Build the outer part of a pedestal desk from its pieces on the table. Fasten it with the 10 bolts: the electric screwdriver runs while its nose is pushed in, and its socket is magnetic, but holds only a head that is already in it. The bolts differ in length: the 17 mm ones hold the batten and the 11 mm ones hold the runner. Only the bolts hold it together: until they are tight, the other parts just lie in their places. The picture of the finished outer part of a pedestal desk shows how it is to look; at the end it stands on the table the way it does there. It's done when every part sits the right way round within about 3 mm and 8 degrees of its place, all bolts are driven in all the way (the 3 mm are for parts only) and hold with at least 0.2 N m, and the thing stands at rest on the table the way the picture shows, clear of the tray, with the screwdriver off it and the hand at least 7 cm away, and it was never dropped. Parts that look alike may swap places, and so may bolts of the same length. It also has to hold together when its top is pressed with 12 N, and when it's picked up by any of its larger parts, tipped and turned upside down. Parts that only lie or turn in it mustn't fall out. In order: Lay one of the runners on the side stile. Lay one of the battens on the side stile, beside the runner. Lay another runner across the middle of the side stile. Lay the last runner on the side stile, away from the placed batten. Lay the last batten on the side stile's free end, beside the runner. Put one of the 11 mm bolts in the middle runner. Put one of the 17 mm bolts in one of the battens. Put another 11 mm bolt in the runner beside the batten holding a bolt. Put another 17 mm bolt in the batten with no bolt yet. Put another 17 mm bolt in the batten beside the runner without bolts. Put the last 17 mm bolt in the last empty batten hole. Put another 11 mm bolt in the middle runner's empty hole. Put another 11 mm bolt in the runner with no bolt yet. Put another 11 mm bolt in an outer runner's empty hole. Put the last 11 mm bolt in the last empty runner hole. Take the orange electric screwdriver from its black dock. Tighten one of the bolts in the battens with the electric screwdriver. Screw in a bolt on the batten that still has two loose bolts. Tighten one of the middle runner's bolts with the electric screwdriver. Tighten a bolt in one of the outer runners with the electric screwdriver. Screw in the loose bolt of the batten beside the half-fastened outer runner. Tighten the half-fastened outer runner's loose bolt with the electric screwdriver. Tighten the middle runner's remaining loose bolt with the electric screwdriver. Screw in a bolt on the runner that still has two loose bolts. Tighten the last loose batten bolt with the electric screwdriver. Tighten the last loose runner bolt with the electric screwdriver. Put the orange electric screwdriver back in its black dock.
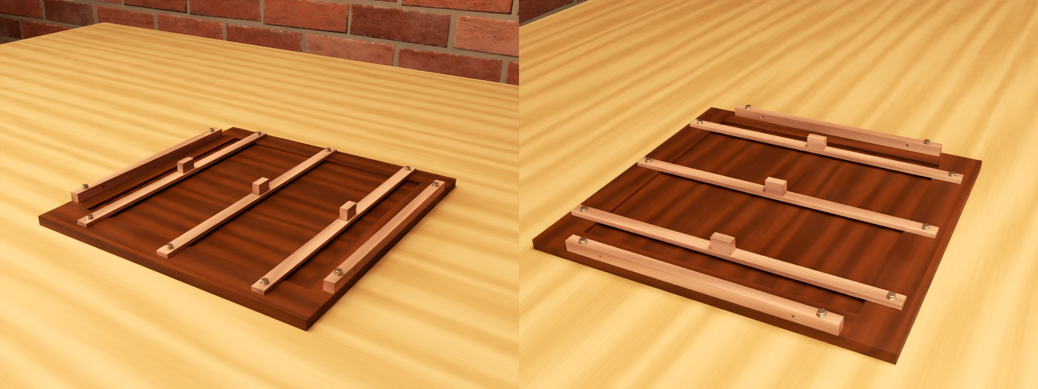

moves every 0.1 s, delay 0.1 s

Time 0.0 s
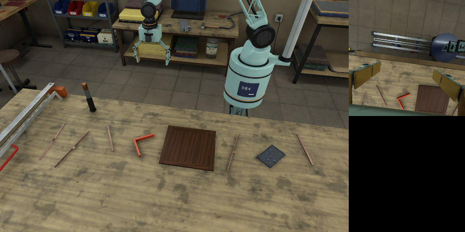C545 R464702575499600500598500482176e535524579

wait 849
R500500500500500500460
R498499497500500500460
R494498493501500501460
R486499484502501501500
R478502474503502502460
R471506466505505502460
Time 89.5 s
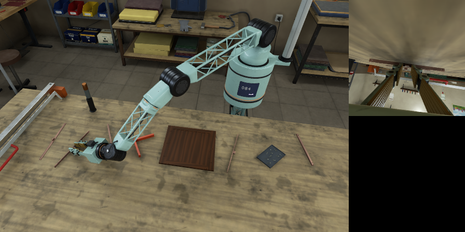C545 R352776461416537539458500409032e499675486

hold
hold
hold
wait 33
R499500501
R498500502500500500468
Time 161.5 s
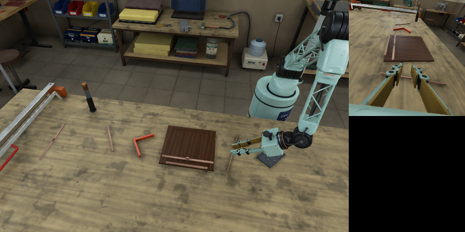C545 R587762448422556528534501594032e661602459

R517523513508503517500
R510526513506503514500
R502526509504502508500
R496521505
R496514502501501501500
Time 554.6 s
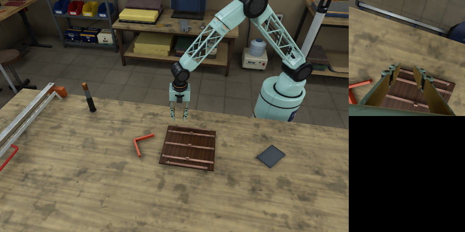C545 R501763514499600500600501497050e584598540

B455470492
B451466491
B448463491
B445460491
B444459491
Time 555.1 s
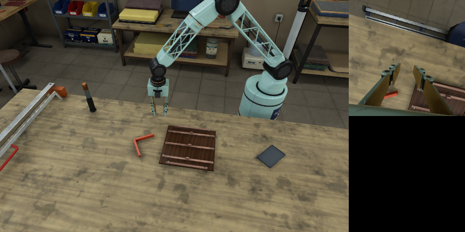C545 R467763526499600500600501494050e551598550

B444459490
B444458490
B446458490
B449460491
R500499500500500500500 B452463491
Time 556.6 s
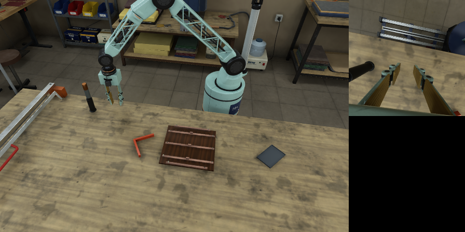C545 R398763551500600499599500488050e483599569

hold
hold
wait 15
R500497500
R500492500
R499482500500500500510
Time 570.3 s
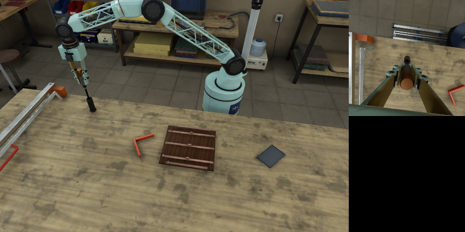C545 R355716549500600500598500481030e470614570

R521490494
R532493491
R542494489499500499500
R549494488
R552496487
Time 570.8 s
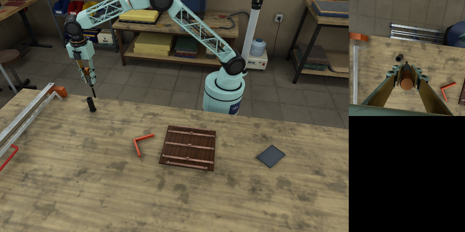C545 R373713544499600499598501481030e485597569

R551498486
R551498487500500497500
R551497487499500496500
R551498487
R551498486
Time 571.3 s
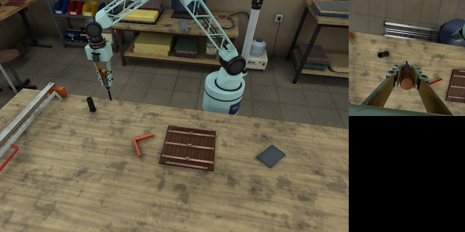C545 R401713537500600498598500481030e505581568

R551498485
R551498485499500497500
R550499485
R550500485
R551500485499499497500
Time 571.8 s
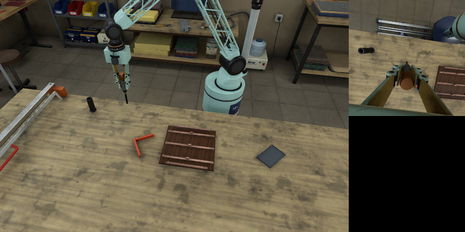C545 R426713529501600497598499481030e520572567

R552501485
R552501486499500497500
R552503486
R551503487499500497500
R550502485
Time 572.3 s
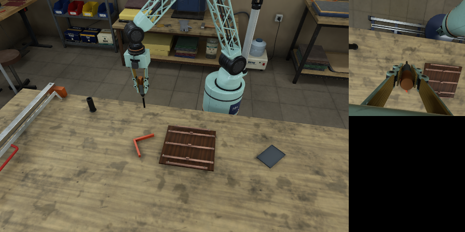C545 R456715521502600496598497481030e541562566

R550503485499500497500
R550504485499500497500
R549507485
R548510485499499497500
R545515486
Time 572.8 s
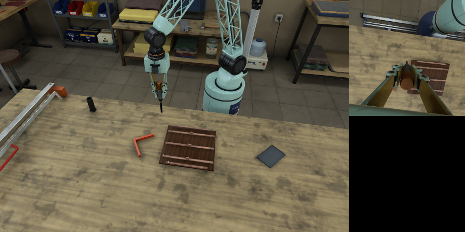C545 R481718514503600495598496481030e553558567

R543519487498500497500
R535525488
R524529491
R512525495
R504517498499500498500
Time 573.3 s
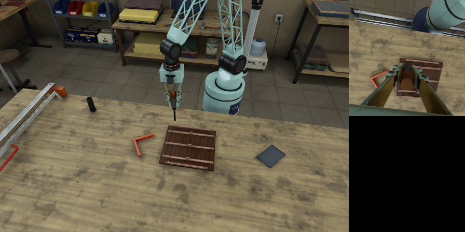C545 R499732508505600495598494481030e556559561

R500507499
hold
hold
hold
hold
hold
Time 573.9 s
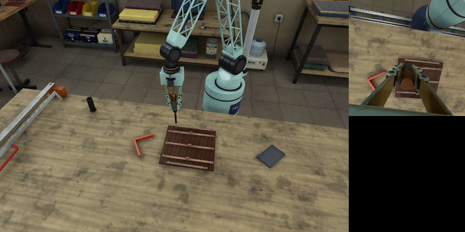C545 R499734508506600494598493481030e554559560

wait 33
R500500500
R500502502
R501504503
R502506504
R502507503
R501506502
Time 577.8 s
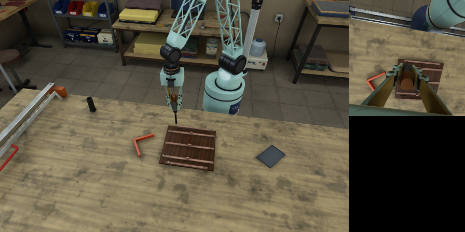C545 R500736509506600494598493481030e553560560

R501504500
R501503500
hold
R500500500
hold
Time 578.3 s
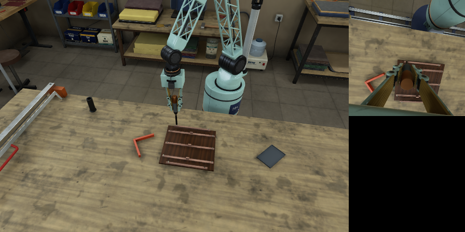C545 R500738509506600494598493481030e552560558

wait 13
R499499499500500499500
hold
hold
hold
hold
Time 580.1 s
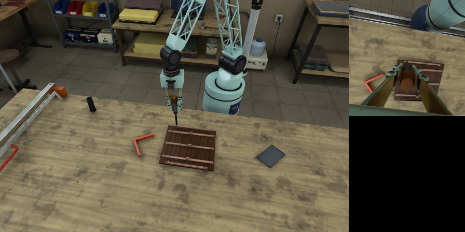C545 R500738509507600494598492481030e551561558

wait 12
R499500500
hold
R499499499501500500500
hold
hold
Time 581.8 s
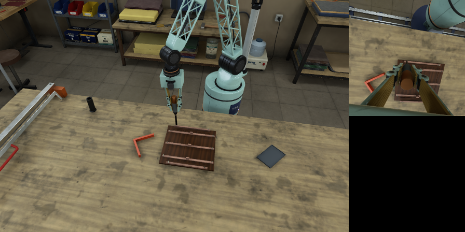C545 R500738509507600495598492481030e551561557

hold
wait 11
R500500500
R500503500
R501505500
R501504499
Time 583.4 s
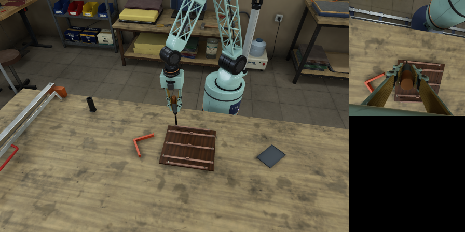C545 R500739509507600495598492481030e550561557

hold
R500500500
R499499500
R500499501
R500500500
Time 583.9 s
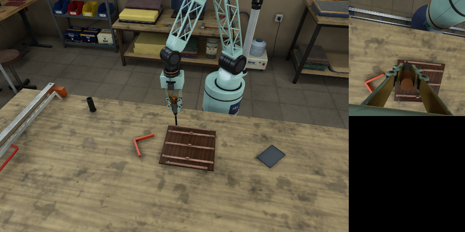C545 R500739508507600494598492481030e550561557

hold
hold
hold
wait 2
R501500500
R502499498502500502500
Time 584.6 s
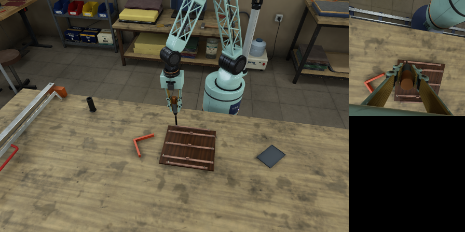C545 R500739508507600494598492481030e550561557

R504499497502500503500
R504499496503500503500
R504499497502500503500
R504499496502500502500
R503500497502500502500
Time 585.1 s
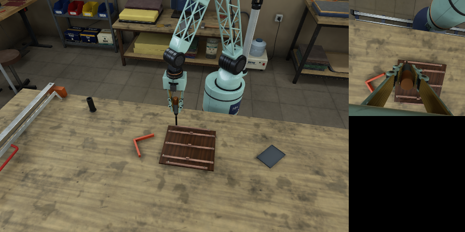C545 R502739507502600499598498481030e554561555

R501502498
R500503500
R499505501
hold
hold
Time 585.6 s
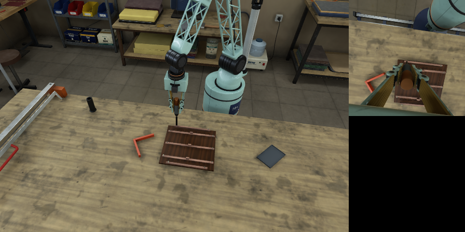C545 R502740506501600500598499481030e553561554

hold
hold
R500503501
hold
hold
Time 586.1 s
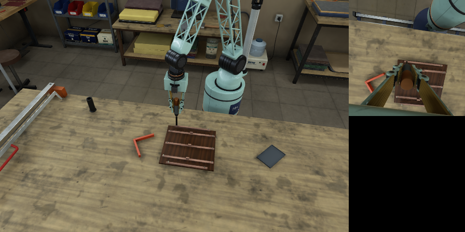C545 R502740506501600500598499481030e554561554

hold
hold
hold
R500501500
R500499500
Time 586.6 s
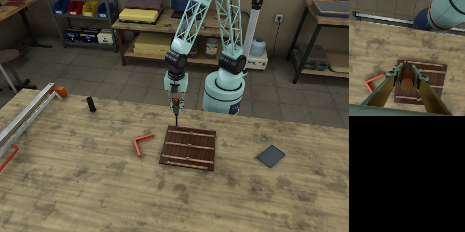C545 R502740506501600499598499481030e554561554

R501499501
R501500501
hold
hold
hold
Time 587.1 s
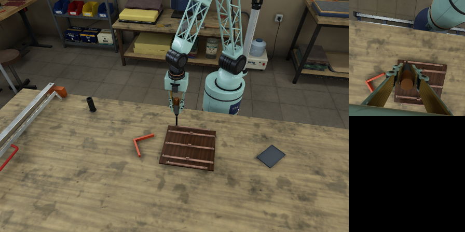C545 R502739506500600499598500481030e554561555

hold
hold
hold
hold
hold
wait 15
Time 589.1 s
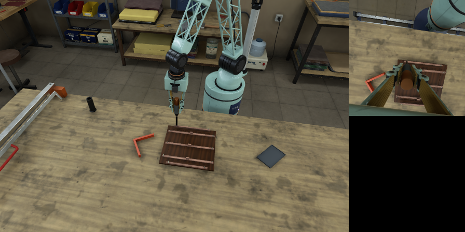C545 R502739506500600499598500481030e554561555

hold
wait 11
R500502500
R500504500
R500505500
R500505500
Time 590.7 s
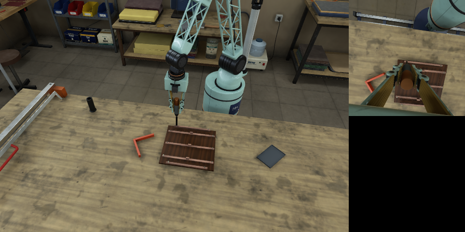C545 R502740506500600499598500481030e554561554

hold
hold
hold
R500504500
hold
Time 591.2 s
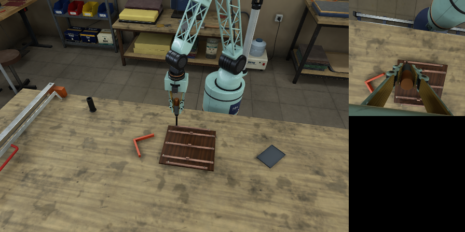C545 R502741506500600500598500481030e554561554

hold
hold
hold
R500504500
hold
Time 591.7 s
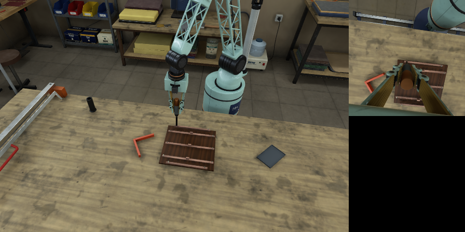C545 R502741506500600500598500481030e553561554

hold
hold
hold
R500504500
hold
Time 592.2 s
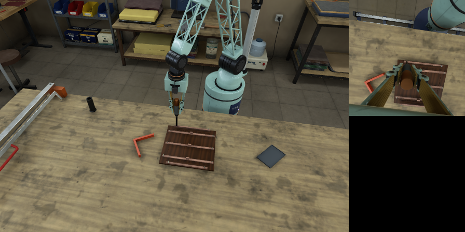C545 R502741506500600500598500481030e553561553

hold
hold
R500504500
hold
hold
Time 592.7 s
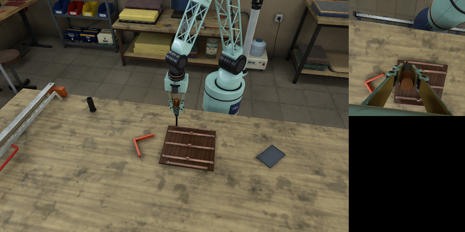C545 R502741506500600500598500481030e553561553

R500505500
hold
hold
R500504500
hold
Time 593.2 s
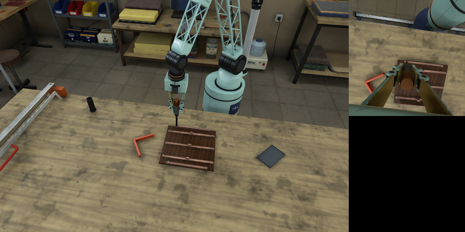C545 R502741506500600500598500481030e553561553

hold
hold
R500504501
hold
R500504500
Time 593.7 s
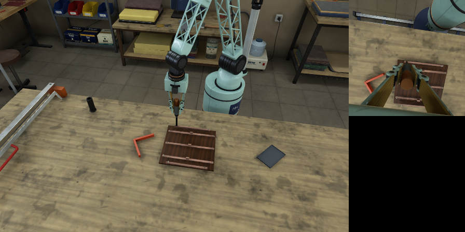C545 R502741506500600499598499481030e553561553

hold
hold
hold
hold
hold
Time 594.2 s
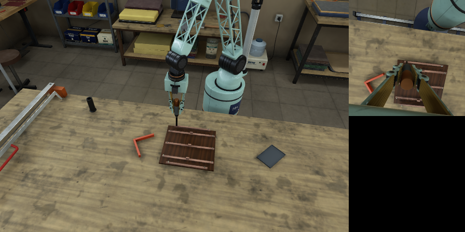C545 R502742506500600500598500481030e553561553

hold
hold
hold
hold
hold
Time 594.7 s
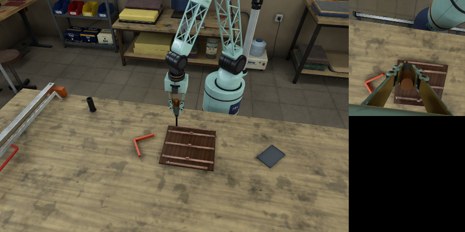C545 R502742506500600500598500481030e553561553

R500504500
hold
hold
hold
hold
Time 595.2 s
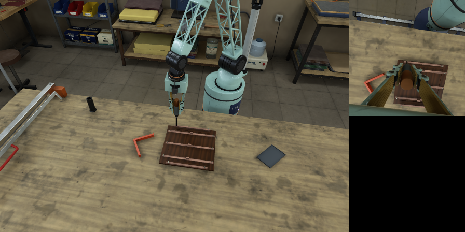C545 R502742506500600500598500481030e553562553

hold
hold
hold
hold
hold
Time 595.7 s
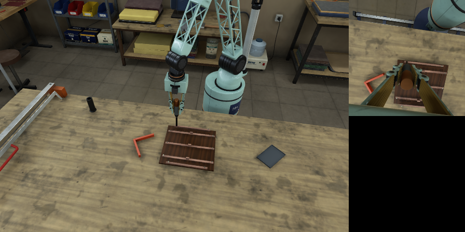C545 R502742506500600500598500481030e553562553

hold
hold
hold
hold
hold
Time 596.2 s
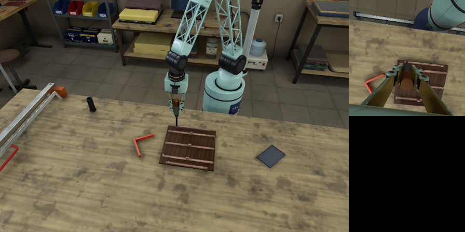C545 R502742506500600500598500481030e553562553

hold
R500500501
R500497500
R502498500500500501500
R504500499501500503500
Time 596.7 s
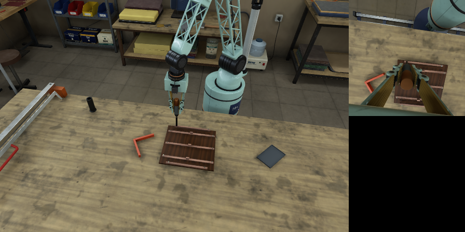C545 R502741506500600500598500481030e554561554

R506499499501500504500
R506501499501500504500
R506500499501500503500
R506500499500500503500
R506500498500500503500
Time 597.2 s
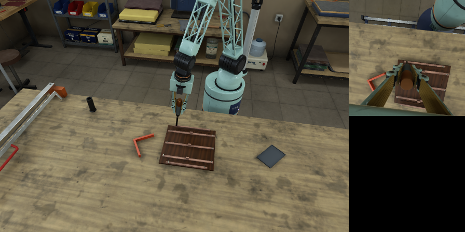C545 R506741506490599502598510481030e560560553

R505500498501500503500
R506500498501500502500
R507501499500500503500
R507501499499500503500
R507501498500499503500
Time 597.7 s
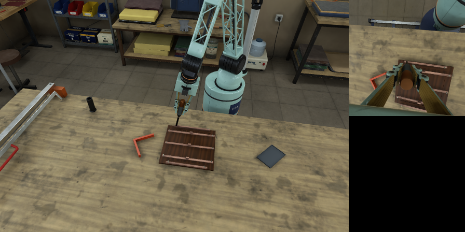C545 R509741505481598504596519481030e564559552

R507501498500499502500
R507501499500500503500
R507501499500500503500
R507502499500500503500
R507502499501500503500
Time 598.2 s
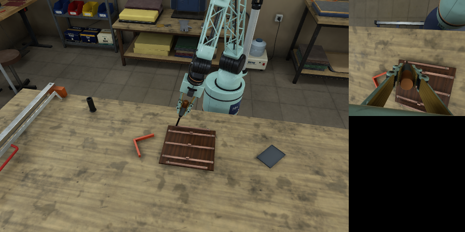C545 R512742504473596505594527482030e568559549

R507502500500500503500
R506502500500500503500
R506502500500500503500
R506502499501500503500
R506502499502500503500
